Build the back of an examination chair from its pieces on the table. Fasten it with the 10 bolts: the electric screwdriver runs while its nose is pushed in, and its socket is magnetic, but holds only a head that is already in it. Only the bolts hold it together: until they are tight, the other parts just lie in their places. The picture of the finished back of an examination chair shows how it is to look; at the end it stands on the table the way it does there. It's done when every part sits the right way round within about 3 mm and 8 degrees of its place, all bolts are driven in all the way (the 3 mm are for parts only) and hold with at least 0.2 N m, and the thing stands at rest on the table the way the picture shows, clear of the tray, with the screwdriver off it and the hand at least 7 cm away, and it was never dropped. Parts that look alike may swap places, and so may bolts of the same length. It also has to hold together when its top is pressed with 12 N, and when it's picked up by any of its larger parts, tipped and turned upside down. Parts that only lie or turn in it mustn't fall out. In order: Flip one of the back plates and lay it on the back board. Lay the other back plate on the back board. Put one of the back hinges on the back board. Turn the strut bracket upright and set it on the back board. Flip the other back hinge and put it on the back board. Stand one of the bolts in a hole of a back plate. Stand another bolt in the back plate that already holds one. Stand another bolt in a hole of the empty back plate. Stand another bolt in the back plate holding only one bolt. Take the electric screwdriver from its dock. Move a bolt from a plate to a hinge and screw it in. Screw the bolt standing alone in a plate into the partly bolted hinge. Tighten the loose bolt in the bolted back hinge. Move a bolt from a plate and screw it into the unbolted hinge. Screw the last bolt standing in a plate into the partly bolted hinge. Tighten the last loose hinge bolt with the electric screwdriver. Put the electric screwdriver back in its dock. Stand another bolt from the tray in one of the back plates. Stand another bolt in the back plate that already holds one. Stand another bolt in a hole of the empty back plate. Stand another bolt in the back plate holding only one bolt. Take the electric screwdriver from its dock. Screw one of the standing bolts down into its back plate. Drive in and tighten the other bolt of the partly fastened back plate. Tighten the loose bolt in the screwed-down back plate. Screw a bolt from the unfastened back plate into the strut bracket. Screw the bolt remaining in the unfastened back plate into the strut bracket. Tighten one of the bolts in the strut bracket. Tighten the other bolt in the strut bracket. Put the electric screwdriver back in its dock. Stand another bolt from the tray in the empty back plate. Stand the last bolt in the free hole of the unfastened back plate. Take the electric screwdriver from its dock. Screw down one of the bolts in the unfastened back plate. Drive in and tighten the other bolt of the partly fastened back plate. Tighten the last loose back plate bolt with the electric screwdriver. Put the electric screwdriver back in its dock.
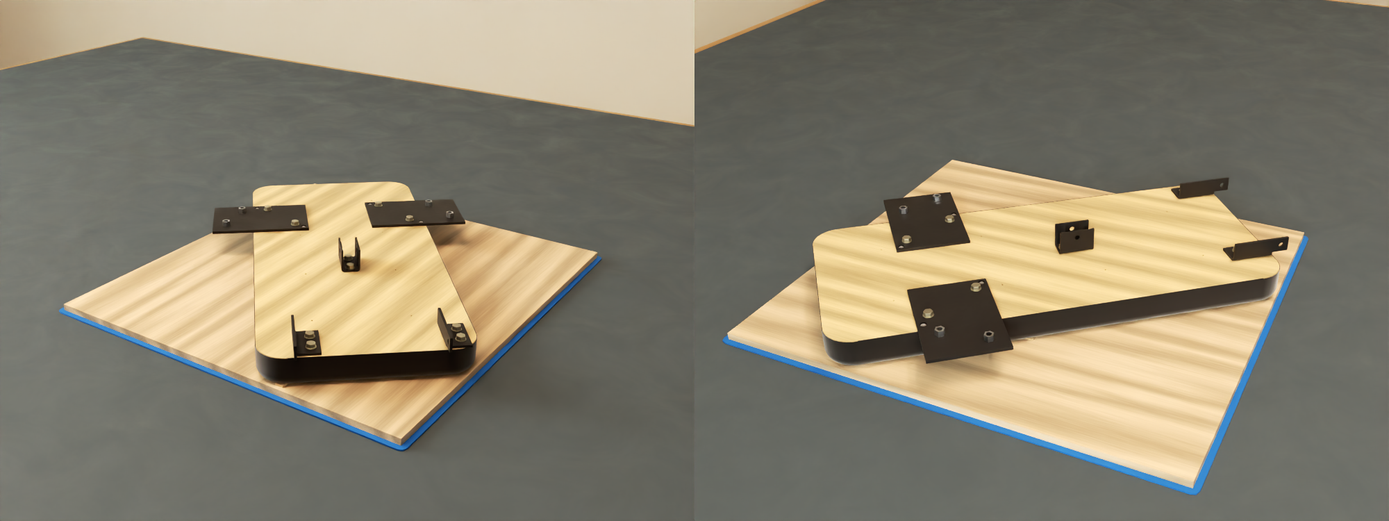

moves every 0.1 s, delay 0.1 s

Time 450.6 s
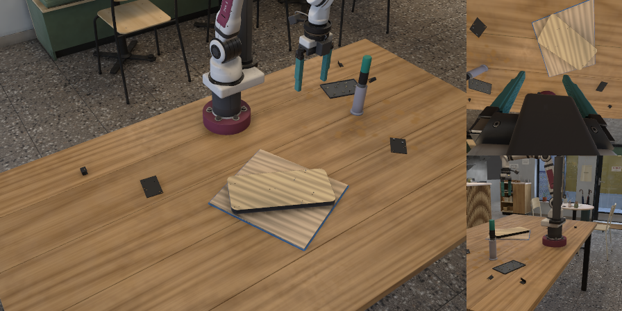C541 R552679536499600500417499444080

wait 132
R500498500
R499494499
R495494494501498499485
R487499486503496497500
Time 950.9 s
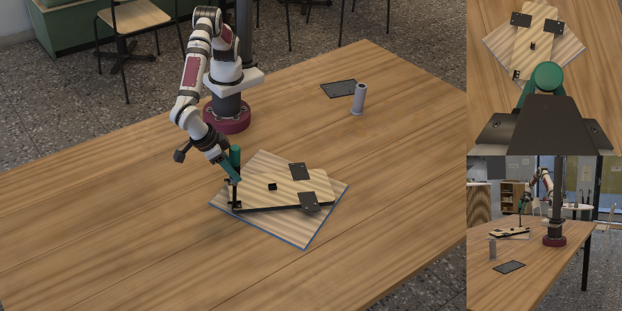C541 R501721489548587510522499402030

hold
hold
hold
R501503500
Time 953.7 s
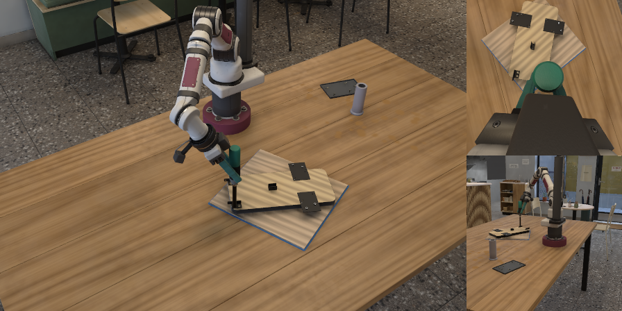C541 R501721489548587510522499402030

R503492500
R505491500
R507496500
R508500501500501499500
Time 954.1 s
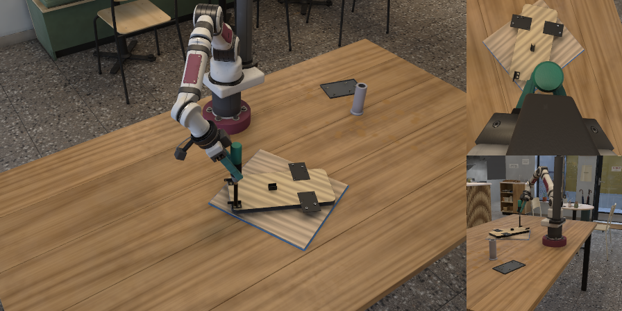C541 R502719489548587510522499402030

R505502501
R501503500
R499502500
R499501501
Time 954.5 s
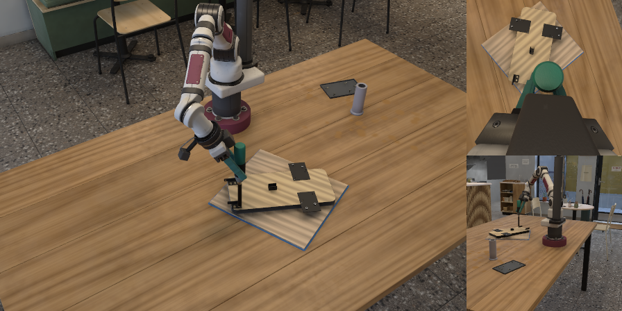C541 R505720489549587509521499402030

R500501502
R501501501
R502501500
R502501500
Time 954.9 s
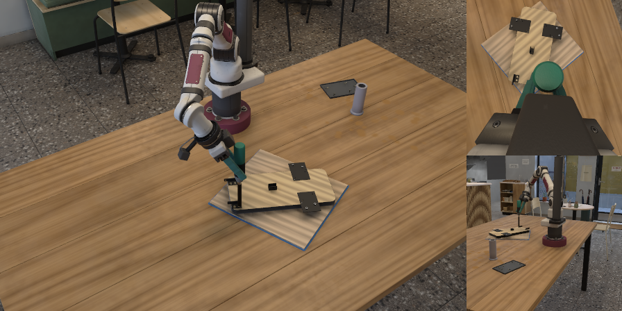C541 R505720489549587509521498402030

R501501499
R499501499
R498502499
R498502500
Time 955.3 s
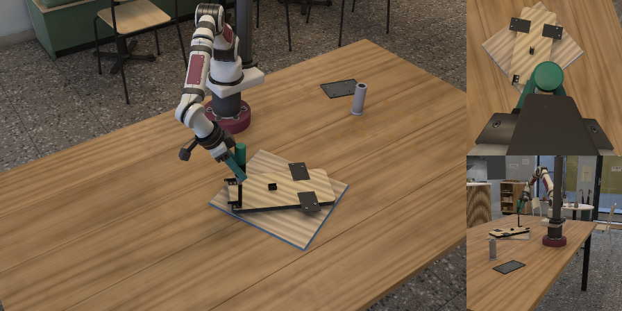C541 R505720489549587510521499402030

R499501501
R499501502
R501502502
hold
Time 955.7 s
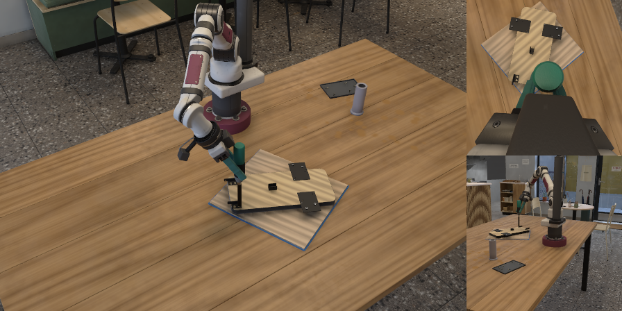C541 R504720489549586509521498402030

R501502500
R500502499
hold
hold
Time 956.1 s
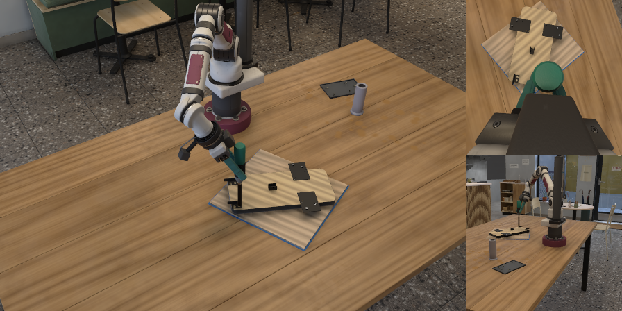C541 R505720489549587510521499402030

hold
hold
hold
hold
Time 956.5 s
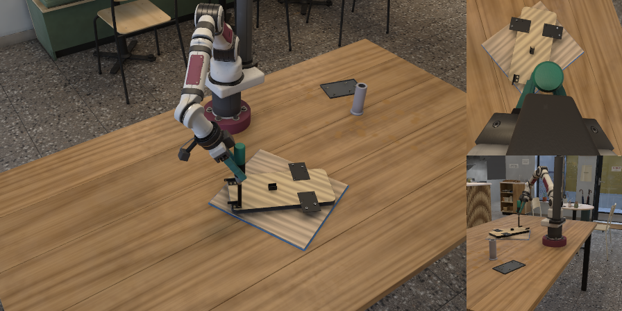C541 R505720489549587510521499402030

hold
R500503500
R499504499
R499504499
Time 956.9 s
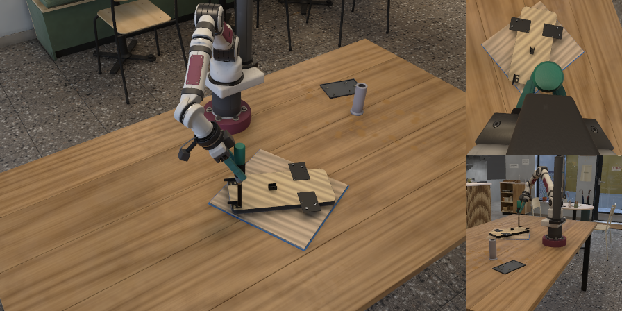C541 R505720489549587510521499402030

R500505500
hold
hold
hold
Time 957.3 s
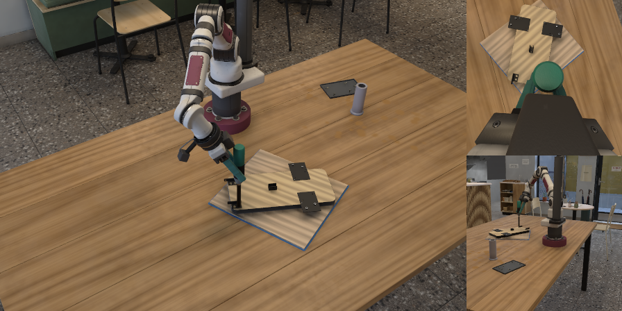C541 R504721489548587509521498402030

R501504500
R501504499
hold
R501503500
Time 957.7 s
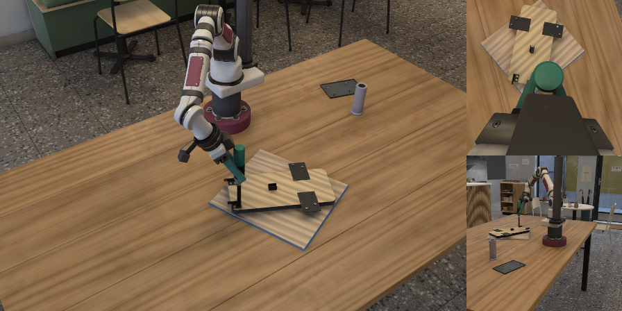C541 R504721489549587510521499402030

R501503501
hold
hold
hold
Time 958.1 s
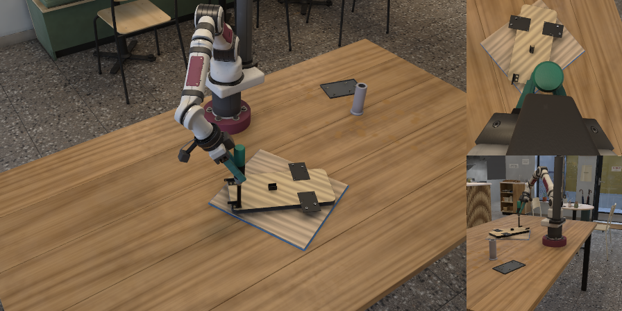C541 R504721489548587509521499402030

hold
hold
R501503500
hold
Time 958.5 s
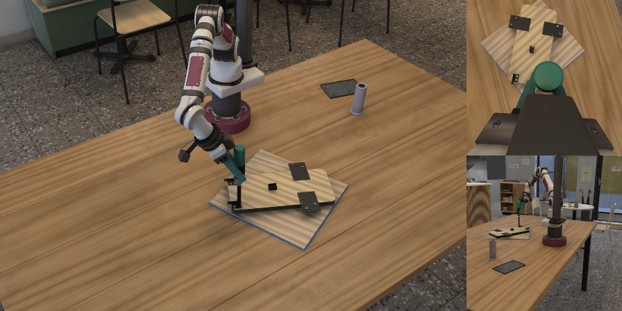C541 R504721489548587509521499402030

hold
hold
hold
hold
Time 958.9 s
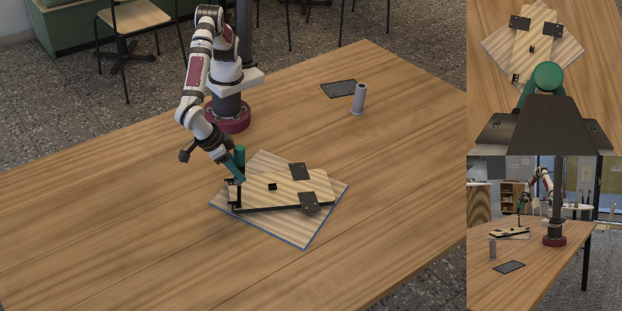C541 R504722489548587510521499402030

hold
hold
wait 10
R501498500
R503492500
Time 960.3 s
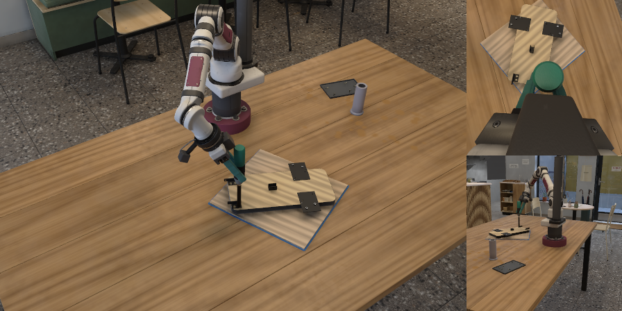C541 R504722489548587510521499402030

R513488500500500500500
R525483501500499500500
R535484504500497501500
R543486508500496502500
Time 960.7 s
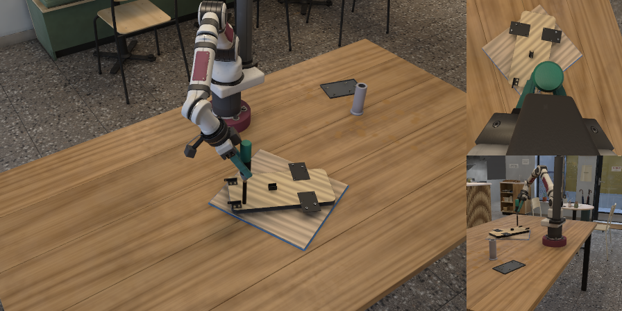C541 R510717489548587510522499402030

R549487510500496502500
R551488512500496502500
R549488514500496501500
R546489515500496501500
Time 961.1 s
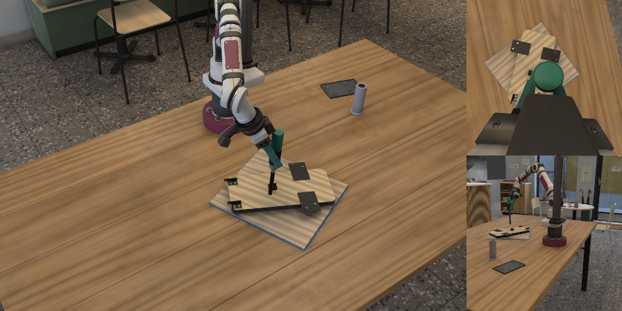C541 R528712492544589512527500404030

R544490519500497501500
R543491523499497501500
R543491524499496500500
R544491525500496500500
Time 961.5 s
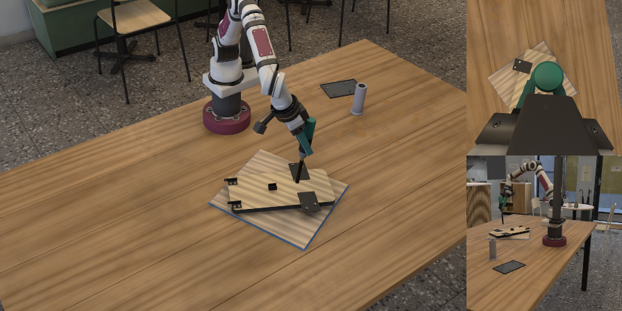C541 R550707501540591514533500405030

R544492528500496500500
R542492530499496500500
R541491533499497500500
R540490536500497500500
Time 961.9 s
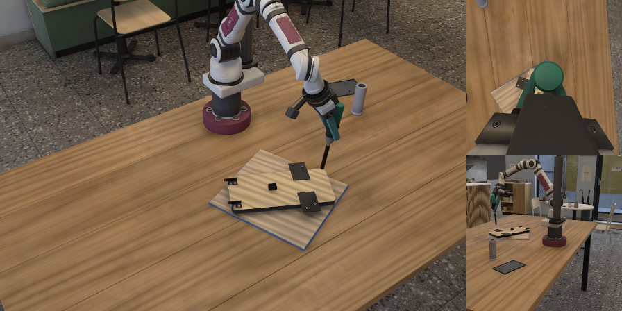C541 R570704513538591515538499408030

R539489539500497499500
R537490540500496498500
R534492541500496498500
R532495541500497499500
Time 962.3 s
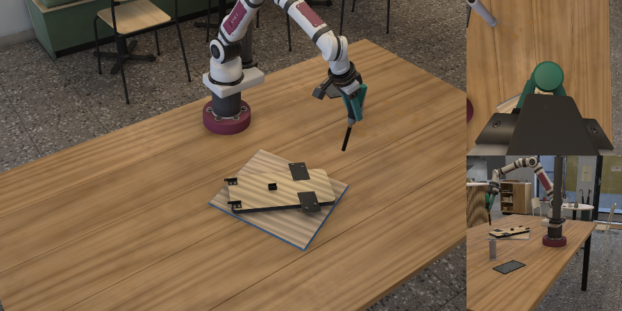C541 R585701528537592515542498409030

R529494543500497499500
R525492546501497498500
R523492548501496498500
R523494548501496498500
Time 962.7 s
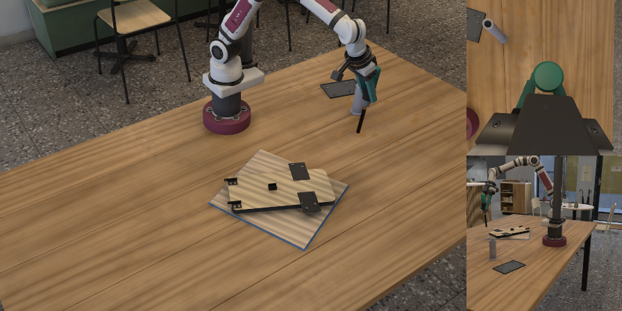C541 R600698549538591517547497412030

R521495549502497498500
R518495549502497498500
R515495549502496498500
R513496551502496498500
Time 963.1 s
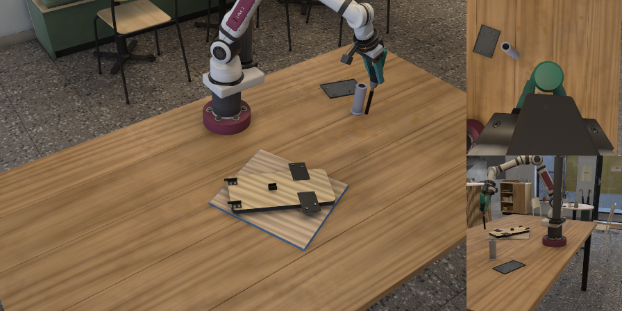C541 R608696568539590519550497414030

R509497551502496498500
R506497552502496498500
R503498553503497498500
R501500552503497498500
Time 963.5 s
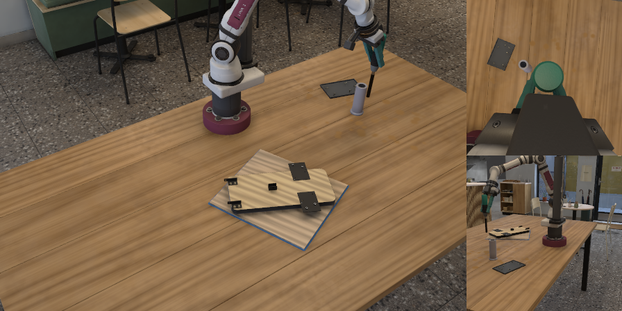C541 R613695590540589523555497417030

R499511542503497498500
R499526531503498499500
R501538517
R502546505500499500500
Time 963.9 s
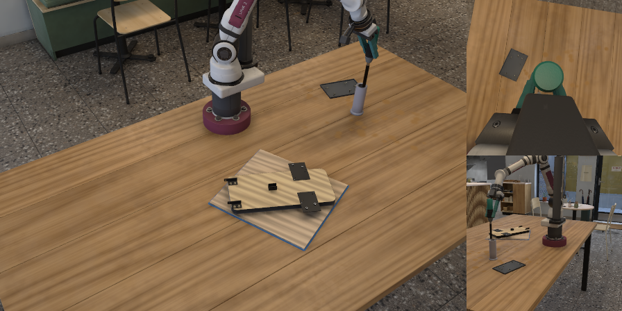C541 R614701611541587528558498419030

R501546500
R500540500
R500531500
R499522498
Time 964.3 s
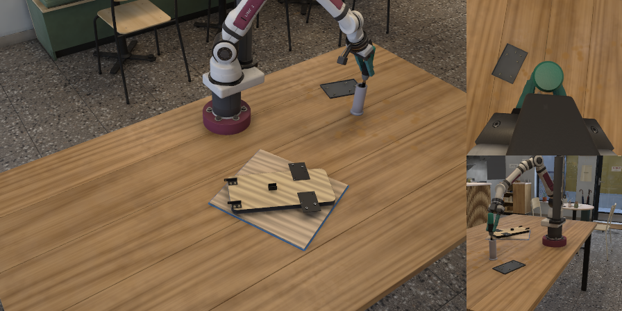C541 R615720613541587529559499419030

R499514498
R499511498
hold
hold
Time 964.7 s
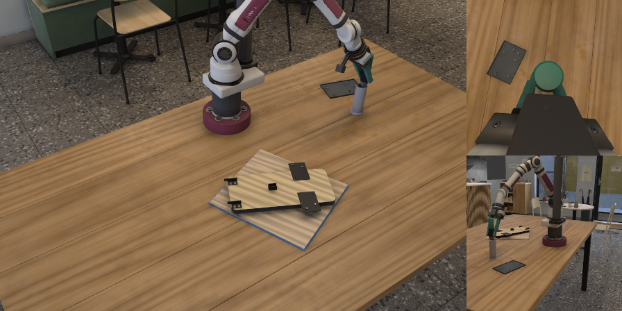C541 R615724613542586529559498419030

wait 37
R499511499
hold
hold
hold
hold
hold
hold
hold
hold
hold
hold
hold
hold
hold
hold
hold
hold
hold
hold
R499511499499500502525
hold
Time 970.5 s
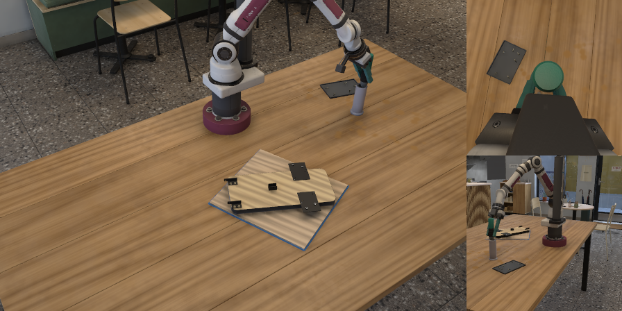C541 R615724613542586529559498419030

hold
hold
hold
hold
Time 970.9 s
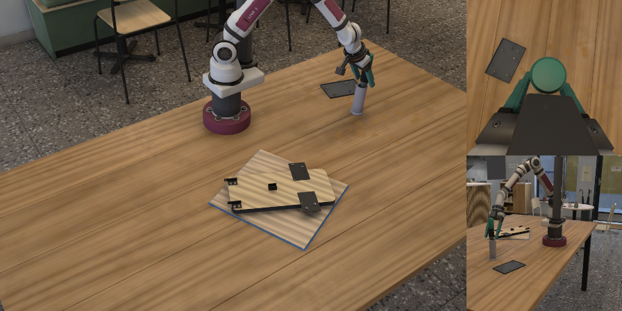C541 R615727613541587529559499420055

R498500498
R494499496
R487498491
R479496484
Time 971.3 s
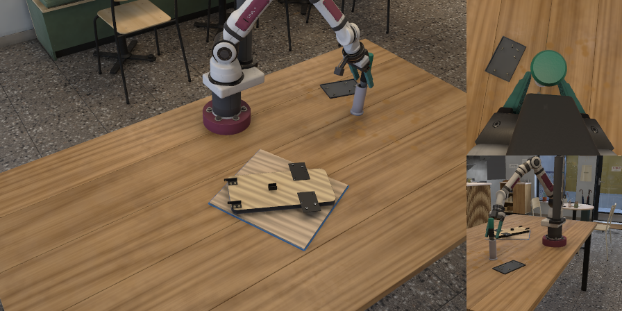C541 R613727612541587528559499419055

R474491481502502501460
R470484483504505503460
R473481490506508506460
R483481501508510509460
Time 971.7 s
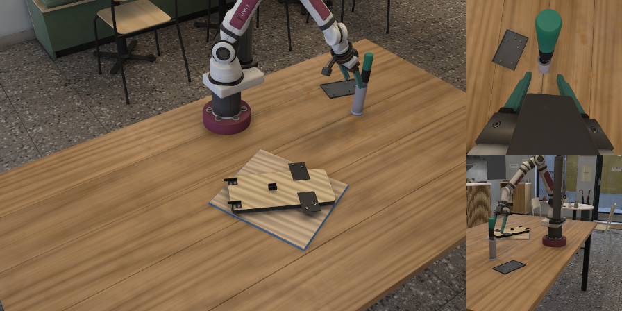C541 R601721604541586530555503416046

R491483509509512511472
R496486513508513512500
R498489513507514512500
R498490511506514511500
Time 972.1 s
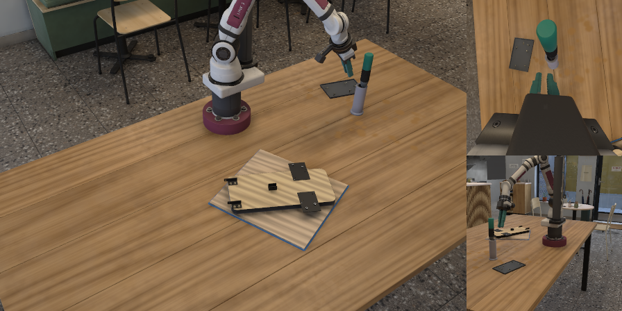C541 R597715608533588533536521409011

R498492510505514511500
R498495510504514511500
R498496510503514511500
R498497509503515511500
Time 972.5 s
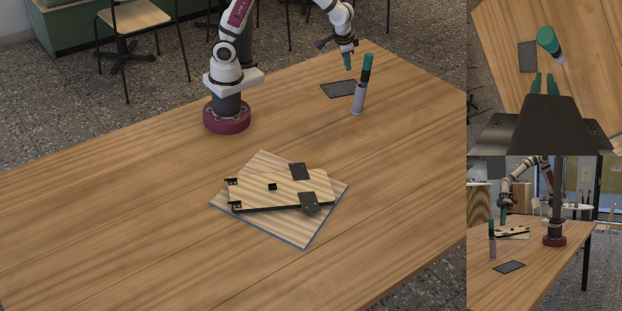C541 R596712613525591533511531406011

R499498508503515511500
R499500509503515510500
R499502509502516510500
R499502508501516510500
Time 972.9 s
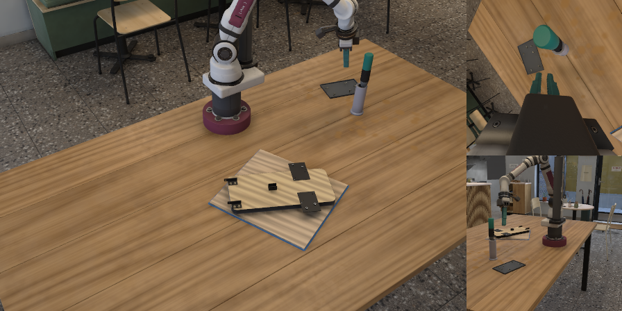C541 R595711617518593531484534407011

R498503508501516509500
R498504508501516509500
R499505509500516509500
R499506509499516509500
